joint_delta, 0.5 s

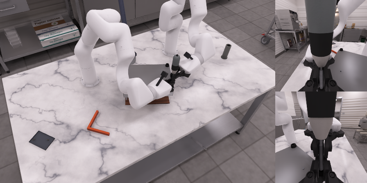R joints 51 31 -43 117 96 99 -140, 484 9 198, -23 96 -17, 97 23 -1, 10. L joints -6 5 17 137 97 70 -141, 479 39 238, 12 -98 -16, -99 -12 0, 12. Camera 1110 -552 1049, -58 33 -75, 49 87 0

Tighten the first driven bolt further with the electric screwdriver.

R403654540240404689516490 L556375556624834339417488
